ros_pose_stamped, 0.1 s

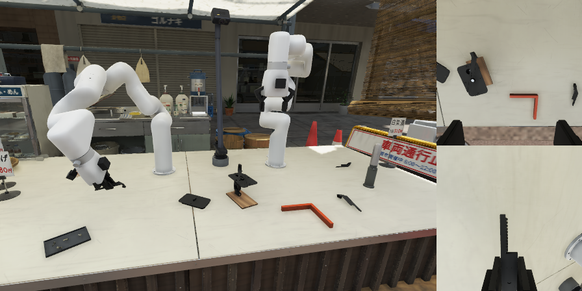R 369 -525 97, -40 29 -87, -90 3 43, 15. L 364 143 381, 0 0 -100, 0 100 0, 89. Camera 1206 -245 491, -94 18 -29, 18 98 2
right_pose: {position: {x: 0.3689, y: -0.5252, z: 0.0967}, orientation: {x: 0.649, y: -0.716, z: -0.250, w: 0.052}}
right_gripper: {position: 0.0155}
left_pose: {position: {x: 0.3643, y: 0.1428, z: 0.3810}, orientation: {x: 0.000, y: -1.000, z: 0.001, w: 0.000}}
left_gripper: {position: 0.0890}

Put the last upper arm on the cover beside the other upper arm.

right_pose: {position: {x: 0.3775, y: -0.4870, z: 0.1159}, orientation: {x: 0.632, y: -0.707, z: -0.313, w: 0.056}}
right_gripper: {position: 0.0003}
left_pose: {position: {x: 0.3643, y: 0.1428, z: 0.3811}, orientation: {x: 0.000, y: -1.000, z: 0.001, w: 0.000}}
